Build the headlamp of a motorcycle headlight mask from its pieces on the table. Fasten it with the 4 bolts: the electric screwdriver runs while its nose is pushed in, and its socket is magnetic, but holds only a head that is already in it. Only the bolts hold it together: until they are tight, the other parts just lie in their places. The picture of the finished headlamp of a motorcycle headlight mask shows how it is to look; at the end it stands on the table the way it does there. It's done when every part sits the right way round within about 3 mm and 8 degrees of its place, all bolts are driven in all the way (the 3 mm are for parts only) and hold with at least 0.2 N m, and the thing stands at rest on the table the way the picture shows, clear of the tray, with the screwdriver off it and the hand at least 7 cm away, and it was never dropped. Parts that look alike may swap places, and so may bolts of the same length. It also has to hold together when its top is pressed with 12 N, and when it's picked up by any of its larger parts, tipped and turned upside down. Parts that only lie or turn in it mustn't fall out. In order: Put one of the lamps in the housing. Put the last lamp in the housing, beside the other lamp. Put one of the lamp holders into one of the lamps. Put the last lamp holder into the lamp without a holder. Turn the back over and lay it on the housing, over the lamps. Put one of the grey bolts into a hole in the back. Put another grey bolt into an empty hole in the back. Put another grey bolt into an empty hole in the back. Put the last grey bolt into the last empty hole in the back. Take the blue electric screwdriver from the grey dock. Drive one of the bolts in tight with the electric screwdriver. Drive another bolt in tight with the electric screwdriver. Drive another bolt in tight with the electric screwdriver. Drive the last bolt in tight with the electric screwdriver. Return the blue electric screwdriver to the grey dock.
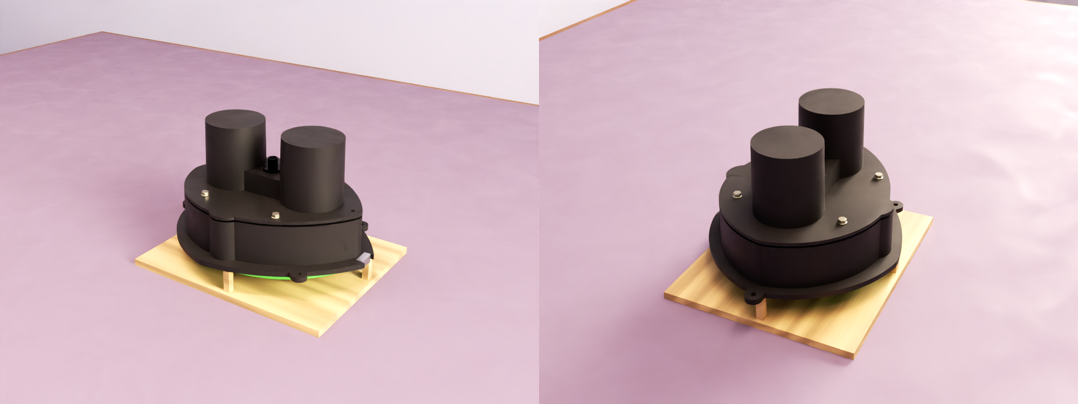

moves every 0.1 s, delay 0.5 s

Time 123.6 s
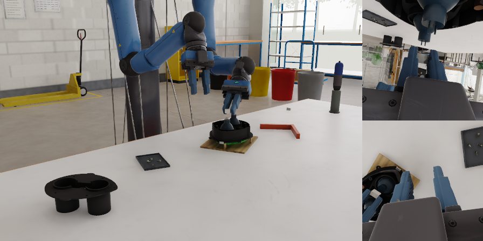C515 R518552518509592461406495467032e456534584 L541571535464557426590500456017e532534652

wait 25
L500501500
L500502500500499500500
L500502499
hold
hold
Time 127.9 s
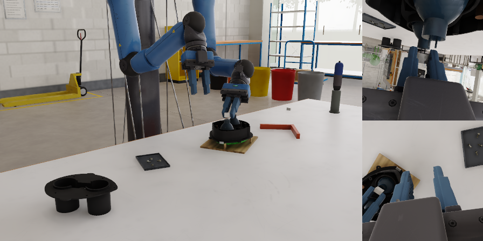C515 R518552518509592461406495467032e456534584 L541574534465557426590500457017e532534651

hold
L500501499
L501501500
hold
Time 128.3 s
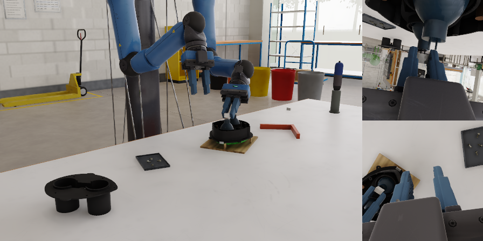C515 R518552518509592461406495467032e456534584 L541574534465557426590500457017e532534651

L501500501
L500500501
L499501501
hold
L499501500
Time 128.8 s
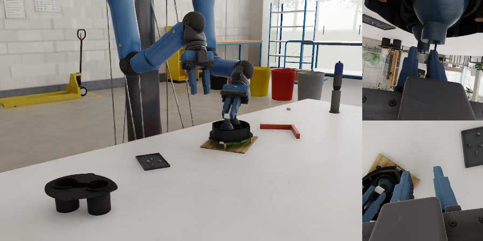C515 R518552518509592461406495467032e456534584 L541575534465557426590500457017e532534651

L500500499
hold
L500500500
hold
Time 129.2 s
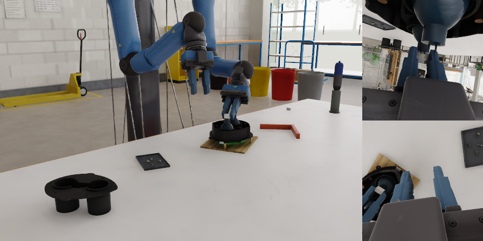C515 R518552518509592461406495467032e456534584 L541575534465557426590500457017e532534651

hold
hold
L500500500
L500502500
hold
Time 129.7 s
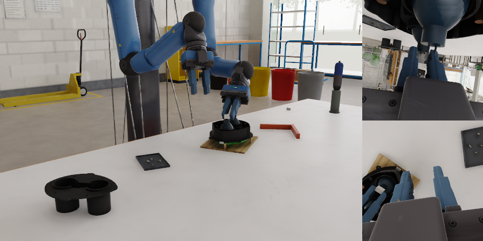C515 R518552518509592461406495467032e456534584 L541575534465557426590500457017e532534651

L500501500
hold
hold
hold
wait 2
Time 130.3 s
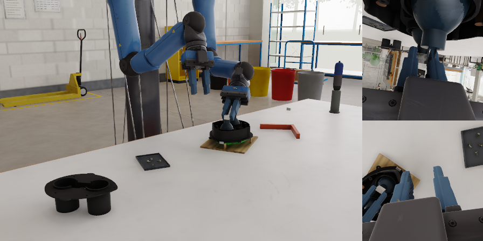C515 R518552518509592461406495467032e456534584 L541576534465557426590500457017e532534651

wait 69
L500500500500500500514
L500500500500500500511
hold
hold
hold
L500495501
L501490503500500500522
L507487512501501499500
L515485522501501498500
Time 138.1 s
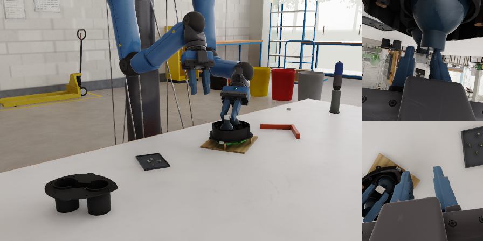C515 R518552518509592461406495467032e456534584 L541576534465557426590500457028e532534651

L522490532503502497500
L524498539505503496500
L526502542506504494500
L528504543507505492500
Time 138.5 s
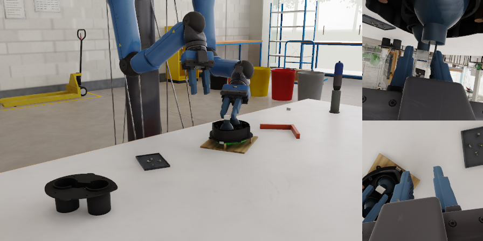C515 R518552518509592461406495467032e456534584 L541574535465557426590500457028e532534652

L529505543509506491500
L530506543510507491500
L530507544510507490500
L530506544511508489500
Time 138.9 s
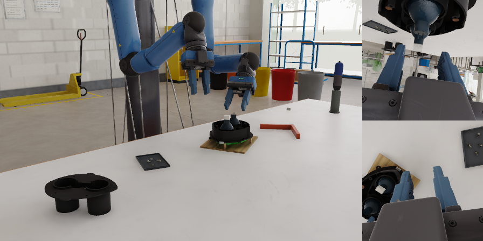C515 R518552518509592461406495467032e456534584 L550570548466562430589498455050e530535658

L529505545512508489500
L530504545512508488500
L530504545512508488500
L530505545512508488500
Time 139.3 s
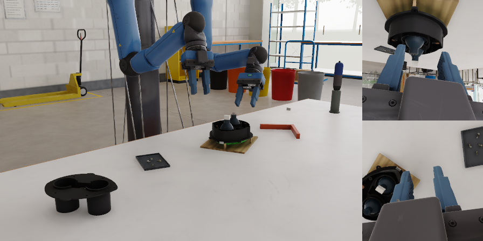C515 R518552518509592461406495467032e456534584 L562572567469574441584493447050e528535661

L529505545513508488500
L529503543513509488500
L530502542512509488500
L531502543512508488500
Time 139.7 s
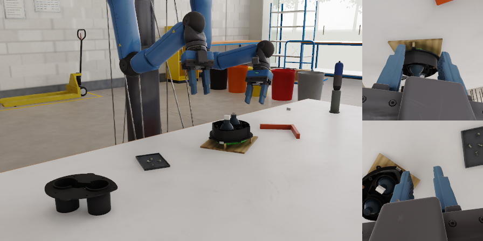C515 R518552518509592461406495467032e456534584 L575574587476587457576489436050e528535661

L532503544512507488500
L532503545511507488500
L531503546511507489500
L530502545510507490500
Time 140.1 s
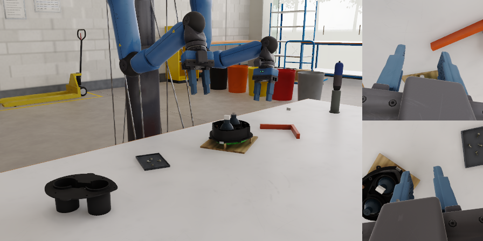C515 R518552518509592461406495467032e456534584 L588576606488596476565489425050e528535660

L531502544509506491500
L531502543509506492500
L528502540508505493500
L524502537506504494500
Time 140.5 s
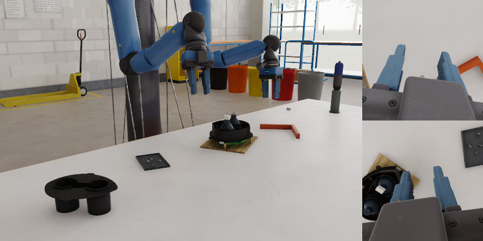C515 R518552518509592461406495467032e456534584 L602577626504600492555492417050e528535660

L519501529504502496500
L514500519503501497500
L508500509
L503499503
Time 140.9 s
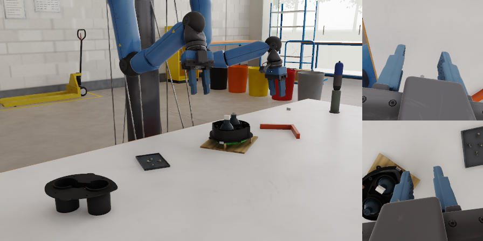C515 R518552518509592461406495467032e456534584 L615578645516599505546497411050e529535660

hold
hold
L500500500
hold
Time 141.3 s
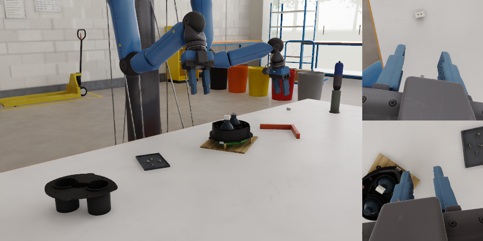C515 R518552518509592461406495467032e456534584 L623579658522597510542500409050e531535659

hold
hold
hold
hold
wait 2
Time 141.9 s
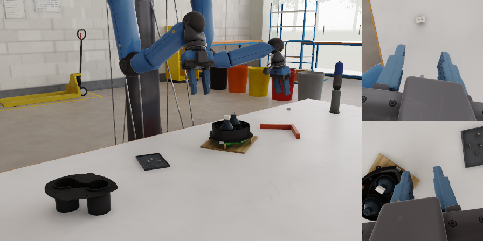C515 R518552518509592461406495467032e456534584 L624579659523597511542500409050e532535659

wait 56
L500500500500500500486
L501500501500503500500
L503501501499507500500
L505502501499514499500
L506503502498523499500
L506503502498530499500
L507503502498533498500
L506502502497535498500
L505502501497535498500
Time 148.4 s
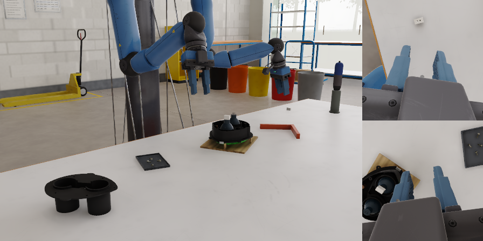C515 R518552518509592461406495467032e456534584 L625579659524597508535499406036e532535659

L504502501498535498500
L503502501498536498500
L503502501497536498500
L503502501497535498500
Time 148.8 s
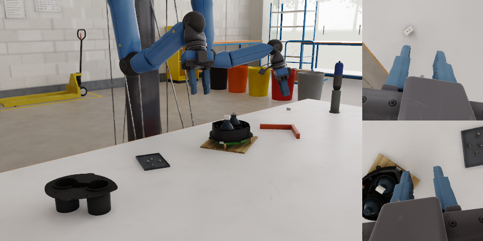C515 R518552518509592461406495467032e456534584 L628581660526596493489496401036e533535660

L503502502498535498500
L503502502498535498500
L502501502498535498500
L502501503498536499500
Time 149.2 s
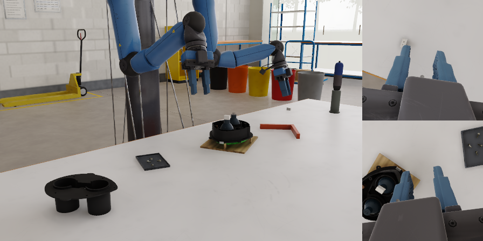C515 R518552518509592461406495467032e456534584 L630582660520595476439493421036e538534661

L502502504497536499500
L503502504497535498500
L503502504498535498500
L502502505498536498500
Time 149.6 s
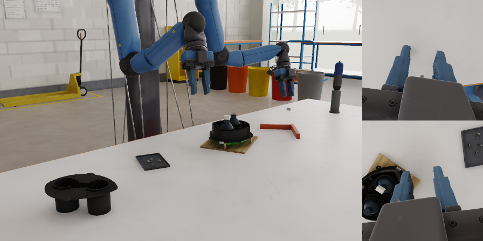C515 R518552518509592461406495467032e456534584 L631583661507593465407493464036e548533664

L503503506498534498500
L504503507498532498500
L505504507498525499500
L506505508499516499500
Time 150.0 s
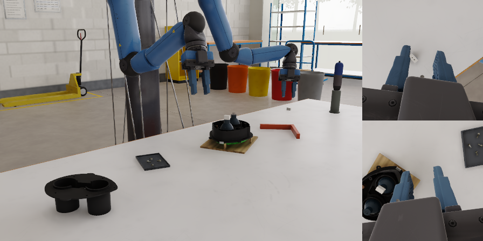C515 R518552518509592461406495467032e456534584 L633584663488592462402495518036e560529667

L506507507500508499500
L505509505500503499500
L503507502
hold
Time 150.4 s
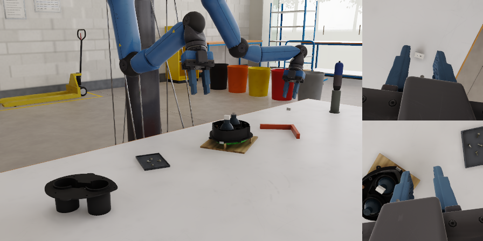C515 R518552518509592461406495467032e456534584 L634585665473591469422498563036e571524668

hold
hold
hold
hold
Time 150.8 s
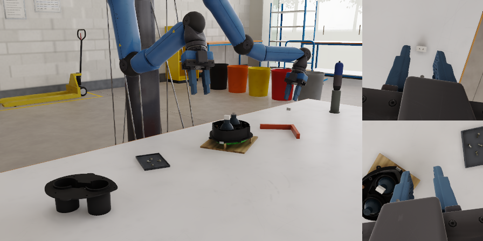C515 R518552518509592461406495467032e456534584 L636589668470591471430500572036e577520669

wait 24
L500501500
L499505499500499500500
L498510498500498500500
L497515497500498500500
L496517497500498500500
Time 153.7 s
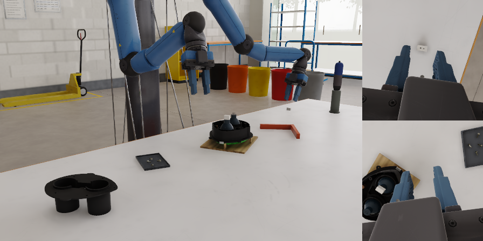C515 R518552518509592461406495467032e456534584 L637589668471591472430500571036e577520669

L497515497500498500500
L498512498
L500507500
L501504501
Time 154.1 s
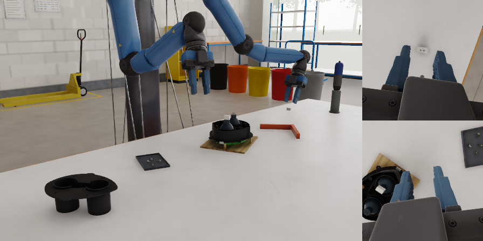C515 R518552518509592461406495467032e456534584 L636592667471591471429500570036e577520669

hold
hold
L499499500500500500464
hold
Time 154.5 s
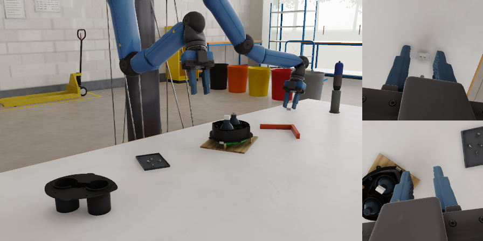C515 R518552518509592461406495467032e456534584 L635599666471591470427500569036e577520669

L500500500
hold
hold
hold
hold
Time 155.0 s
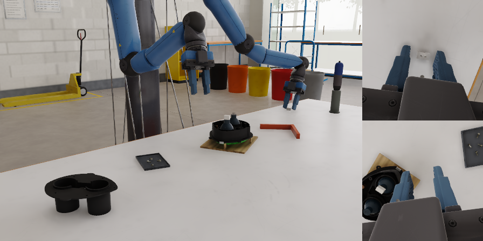C515 R518552518509592461406495467032e456534584 L635599666472591470427500569036e578520669

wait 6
L500498500
L499497500
L499497500505500496500
L499497500509500491500
L498498499512500489500
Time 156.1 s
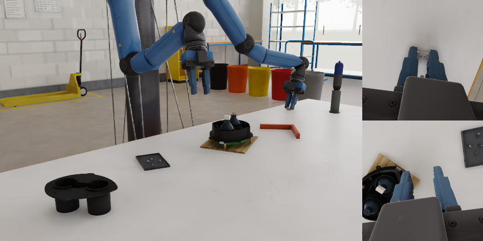C515 R518552518509592461406495467032e456534584 L635599666472591470427500569017e578520669

L498499499513500488500
L499499499513500488500
L499499499513500487500
L499499499514500487500
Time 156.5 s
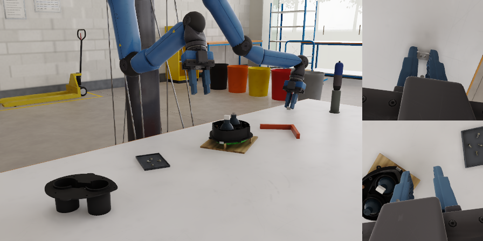C515 R518552518508592461406495467032e456534584 L635598666476594475427499569017e575521668

L499499499514500487500
L499500499514500487500
L499500499514500487500
L499500499514500487500
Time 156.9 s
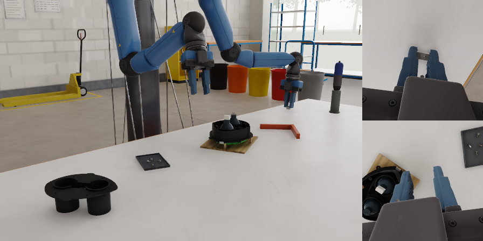C515 R518552518509592461406495467032e456534584 L635597666494600494427499568017e561529663

L498500499513500487500
L498501499513500487500
L499501499514500487500
L499501499514500487500
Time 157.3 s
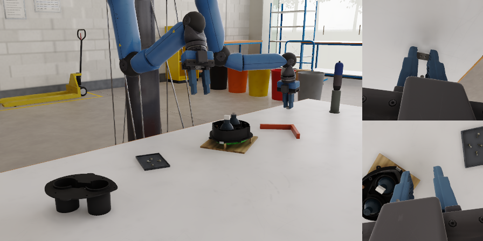C515 R518552518509592461406495467032e456534584 L634597665513598516427499568017e548533659

L499501498513501488500
L498501498511501489500
L499501499509500491500
L499502500506500494500
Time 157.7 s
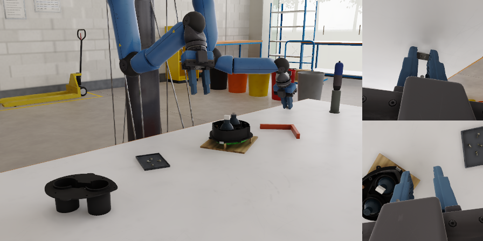C515 R518552518509592461406495467032e456534584 L634597665532588535427500568017e538534658

L499502501502500498500
hold
L500500500
hold
